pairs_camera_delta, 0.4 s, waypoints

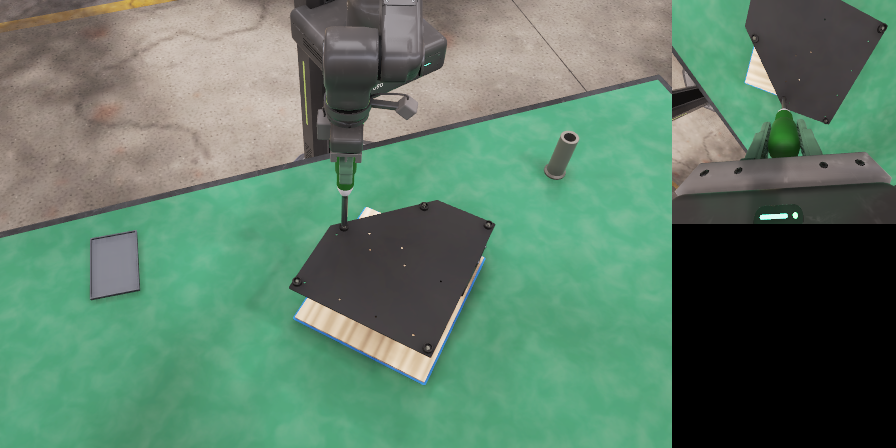R 17 -94 990, 0 57 82, -4 82 -57, 36. Camera 1057, 0 -58 -81

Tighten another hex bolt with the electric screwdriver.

position x=+1 y=+1 z=+3 rotation rx=+0.1 ry=+0.3 rz=+0.4 grip=-10
